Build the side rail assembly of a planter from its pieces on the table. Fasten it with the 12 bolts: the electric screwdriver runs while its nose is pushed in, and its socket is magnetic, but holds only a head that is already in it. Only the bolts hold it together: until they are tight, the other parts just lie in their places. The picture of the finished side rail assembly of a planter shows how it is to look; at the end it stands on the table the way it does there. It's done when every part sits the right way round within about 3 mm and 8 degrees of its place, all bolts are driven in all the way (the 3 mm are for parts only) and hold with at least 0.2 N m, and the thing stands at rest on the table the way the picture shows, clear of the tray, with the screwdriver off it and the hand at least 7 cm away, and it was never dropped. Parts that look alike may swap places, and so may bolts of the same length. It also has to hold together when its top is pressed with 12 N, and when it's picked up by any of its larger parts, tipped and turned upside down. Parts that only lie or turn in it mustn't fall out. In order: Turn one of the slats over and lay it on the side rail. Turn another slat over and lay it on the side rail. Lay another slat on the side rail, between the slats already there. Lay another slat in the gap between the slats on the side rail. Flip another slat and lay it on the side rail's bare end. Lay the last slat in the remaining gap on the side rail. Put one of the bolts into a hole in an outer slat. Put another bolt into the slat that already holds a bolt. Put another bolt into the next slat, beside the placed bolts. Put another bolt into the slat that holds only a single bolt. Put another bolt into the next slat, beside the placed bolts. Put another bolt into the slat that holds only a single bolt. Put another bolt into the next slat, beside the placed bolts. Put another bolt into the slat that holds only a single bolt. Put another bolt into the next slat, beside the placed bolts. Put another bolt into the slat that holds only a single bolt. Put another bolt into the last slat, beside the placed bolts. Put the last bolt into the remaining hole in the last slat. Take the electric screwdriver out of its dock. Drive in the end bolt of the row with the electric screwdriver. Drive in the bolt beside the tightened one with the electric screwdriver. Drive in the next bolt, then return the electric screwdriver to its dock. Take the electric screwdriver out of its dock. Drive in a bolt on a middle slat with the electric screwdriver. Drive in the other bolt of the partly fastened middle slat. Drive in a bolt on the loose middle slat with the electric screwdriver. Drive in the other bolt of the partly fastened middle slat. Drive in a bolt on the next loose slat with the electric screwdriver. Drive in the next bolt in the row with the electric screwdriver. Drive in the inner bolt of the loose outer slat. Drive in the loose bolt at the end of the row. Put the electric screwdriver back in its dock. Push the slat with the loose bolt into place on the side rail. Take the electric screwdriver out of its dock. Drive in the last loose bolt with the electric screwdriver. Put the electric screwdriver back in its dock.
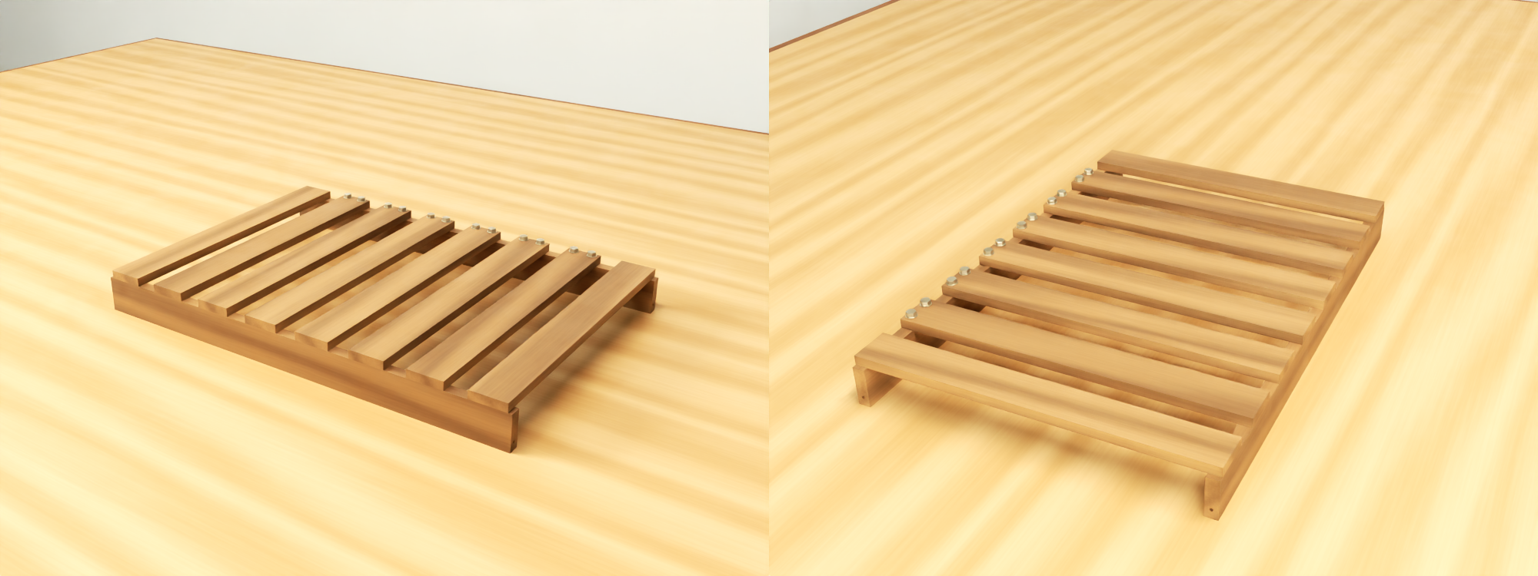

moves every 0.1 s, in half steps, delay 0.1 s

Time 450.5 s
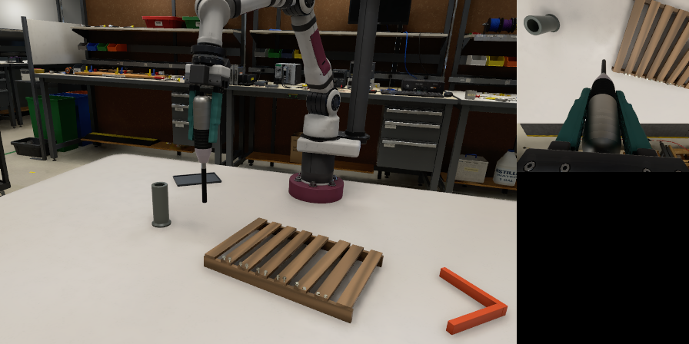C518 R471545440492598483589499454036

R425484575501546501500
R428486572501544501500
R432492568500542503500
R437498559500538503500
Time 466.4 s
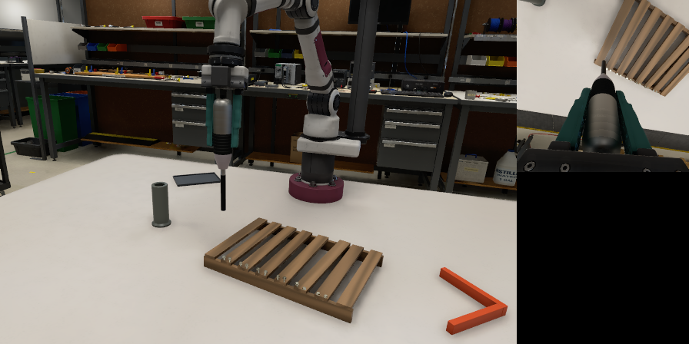C518 R480545431495599484596500471036

R423490573500544500500
R422492575501544501500
R423492573501544501500
R422492572501544501500
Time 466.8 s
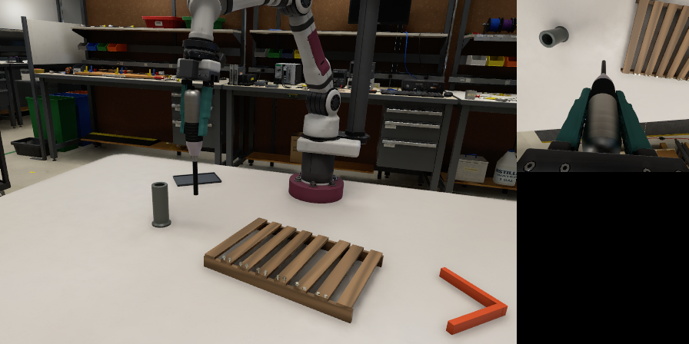C518 R463543447491599486581499441036

R426494570501544501500
R430498569501544501500
R437502565501540501500
R444508557500534503500
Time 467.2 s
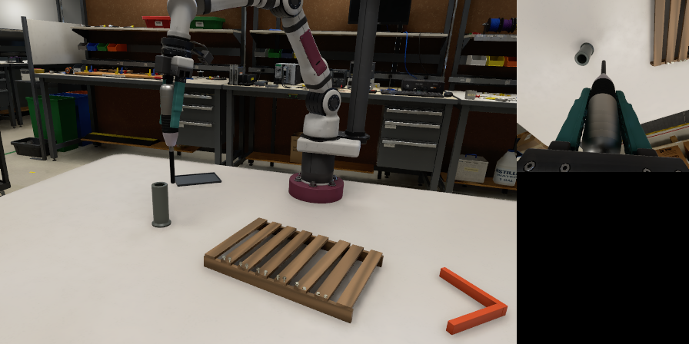C518 R450543460487599489561499421036

R455516543500524503500
R471526530500516500500
R486544517500508500500
R496564510
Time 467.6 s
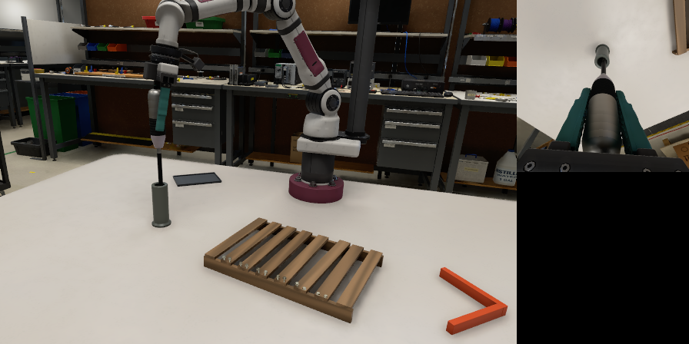C518 R443550467485598491551499414036

R499572504
R500572500
R501564499
R501552499
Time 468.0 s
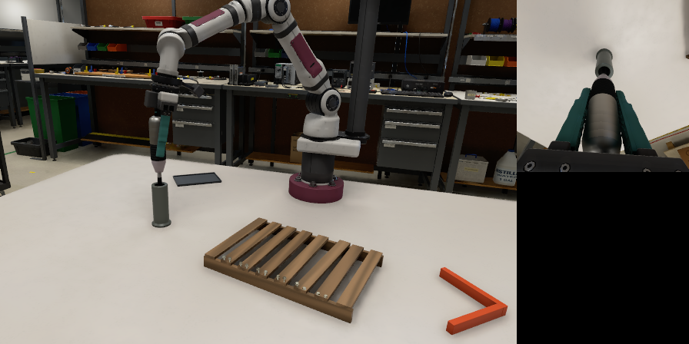C518 R443566468485598491551500414036

R501536499
R501524499
R501512499
hold
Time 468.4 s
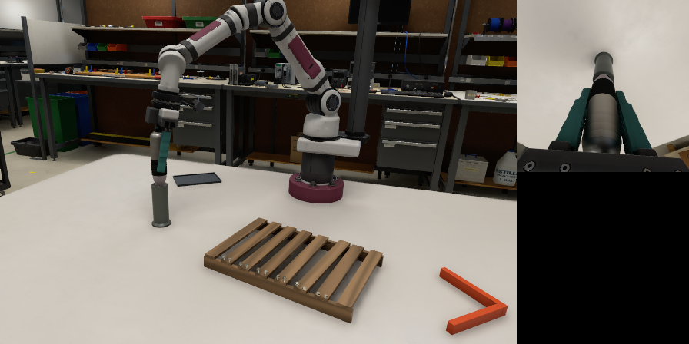C518 R443572467485598491551500414036

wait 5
R501500501500500500524
hold
hold
hold
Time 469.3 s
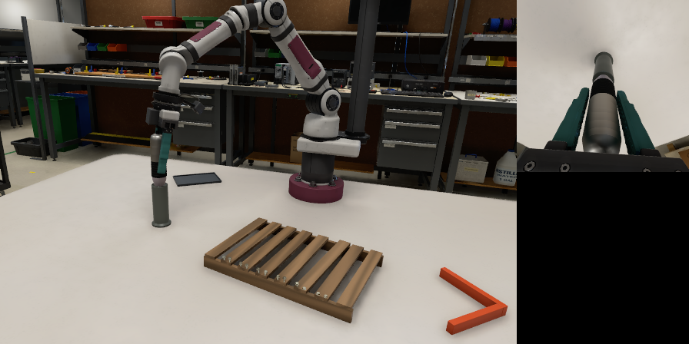C518 R443572467485598491551500414054

hold
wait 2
R500492500
R500482500
R500466500
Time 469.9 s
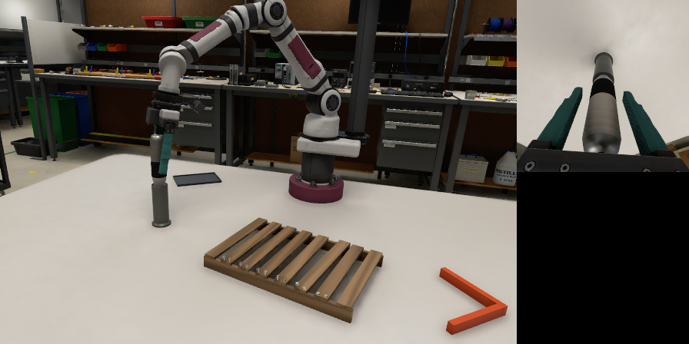C518 R443571467485598491551500414060

R499450499
R499438499
R500430497
R499432499
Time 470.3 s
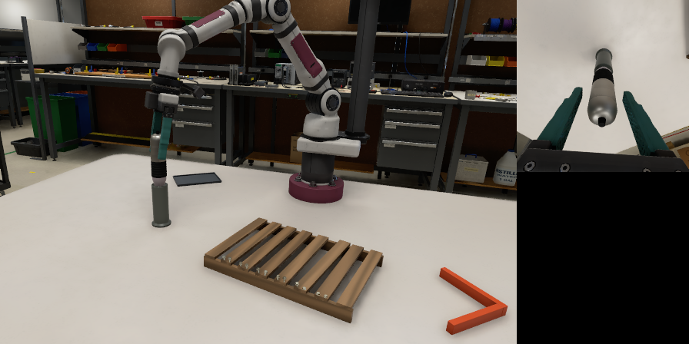C518 R443559467485598491551500414060

R499440499
R500456500
R500470500
R499484501
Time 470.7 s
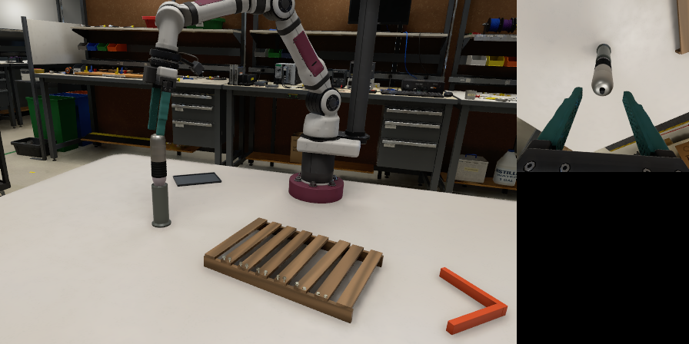C518 R443546467485598491551500414060

hold
hold
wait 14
R500498500
R500486500
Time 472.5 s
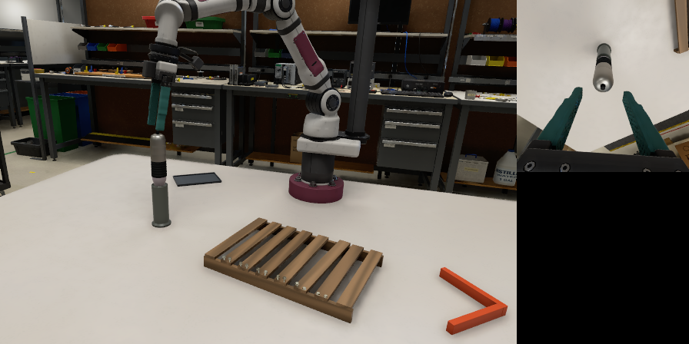C518 R443546467485598491551500414060

R500474500500500500505
R500472500
R499478501
R499510501499500501497
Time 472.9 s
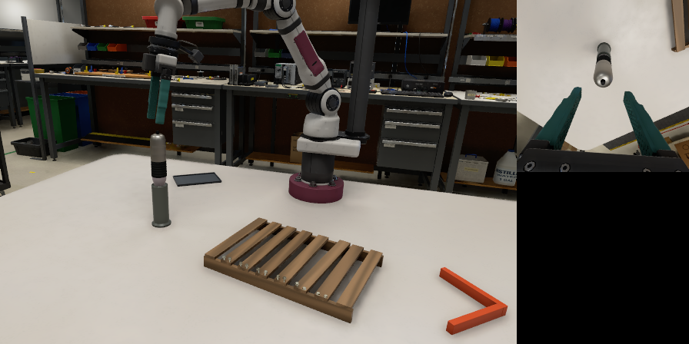C518 R443541467485598491551500414065

R500548500
R501576499
R500590497
R500586500
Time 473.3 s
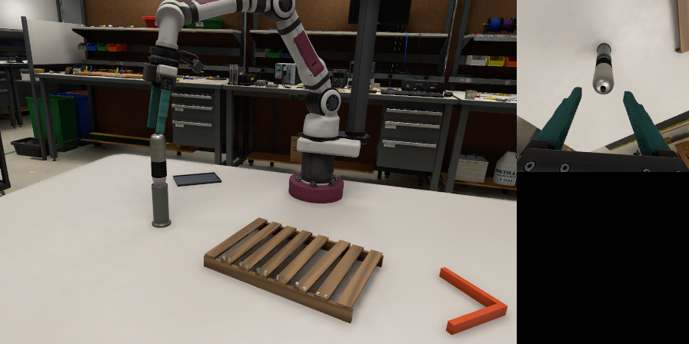C518 R443553467484598490551500414062

R500574503
R500560503
R500548500
R500534500
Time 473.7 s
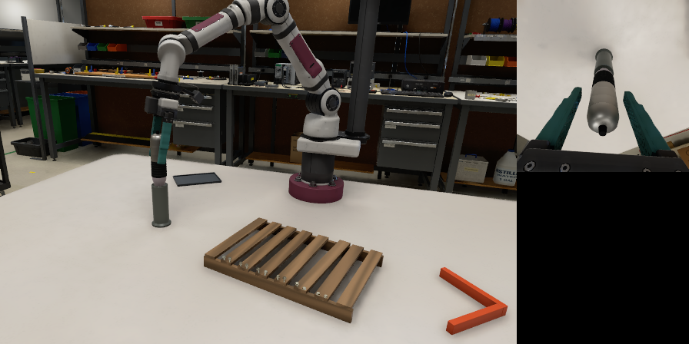C518 R443568467484598490551500414062

R501520501
hold
R500502500
hold
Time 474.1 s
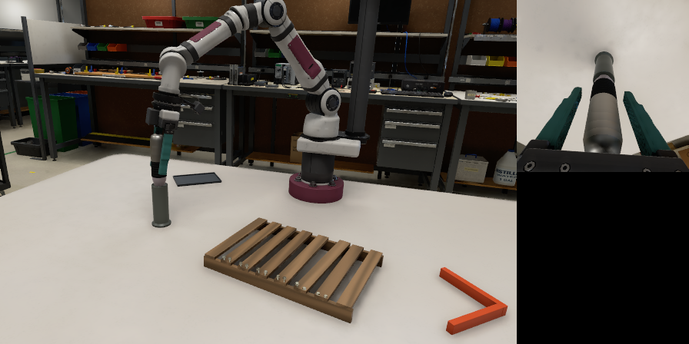C518 R443572468484598490551500414062

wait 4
R500500500501500501460
R500502500501500501460
R501504499500500500460
R501502499499500499463
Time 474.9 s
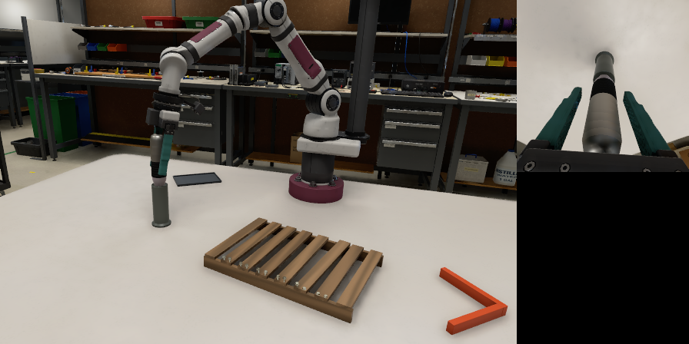C518 R443573467484598491551500414050

hold
R500500500
R500500500500500500490
R500500500500500500490
R500500500500500500490
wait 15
R500494500
R500482500
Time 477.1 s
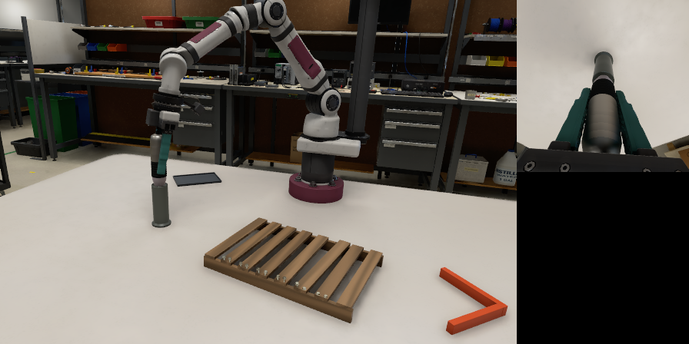C518 R443573467484598490551500414036

R500460500
R500434500
R501420499
R501418499
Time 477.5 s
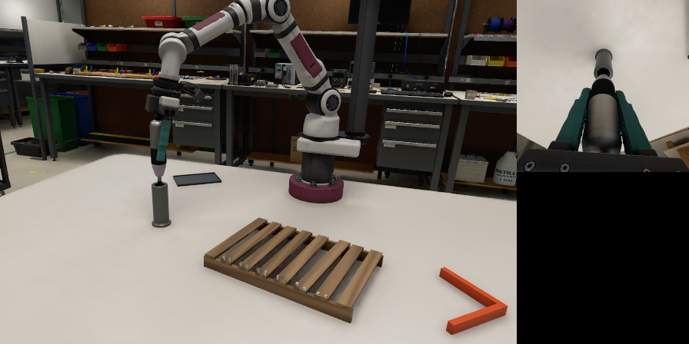C518 R443560467484598490551500414036

R501424499
R501436496
R508450489501494501500
R522466474501484501500
